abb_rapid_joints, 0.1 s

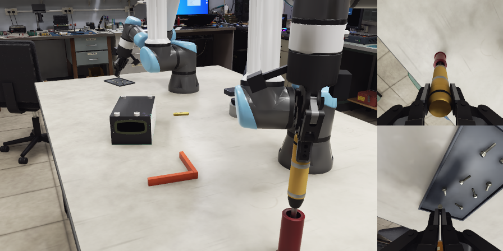R joints -81 1 153 173 76 -34, 301 -728 45, 27 -27 -93, 71 70 1, 2. L joints -63 -11 117 106 90 -97, 361 711 235, 0 0 -100, -57 -82 0, 30. Camera 755 1112 471, -40 -84 -36, -91 42 1
T_ROB_R: MoveAbsJ [-81.0,0.7,153.5,172.9,76.5,-33.6], vmax, fine, tool0;
T_ROB_R: g_MoveTo 1.7;
T_ROB_L: MoveAbsJ [-62.5,-11.1,116.7,105.8,90.1,-97.2], vmax, fine, tool0;
T_ROB_L: g_MoveTo 29.6;

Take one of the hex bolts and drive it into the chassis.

T_ROB_R: MoveAbsJ [-77.8,-7.4,152.9,161.1,78.6,-28.7], vmax, fine, tool0;
T_ROB_R: g_MoveTo 0.1;
T_ROB_L: MoveAbsJ [-62.7,-12.3,111.8,99.5,90.1,-97.3], vmax, fine, tool0;
T_ROB_L: g_MoveTo 0.3;
